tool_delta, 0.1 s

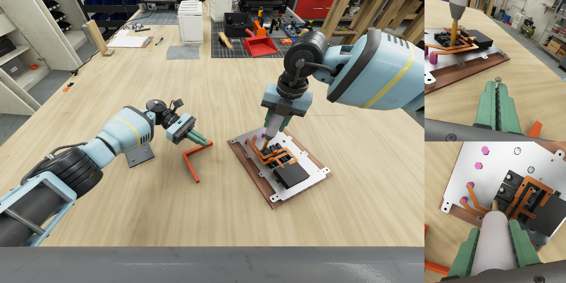R 192 356 342, 0 100 1, 91 0 -41, 36. L -28 438 337, 84 23 -49, -48 -8 -87, 3. Base. Head 0 52. Camera 529, 0 79 61, 100 0 0

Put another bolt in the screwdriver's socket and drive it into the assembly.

R500500505500500500484 L509497515500504510498 B500500500
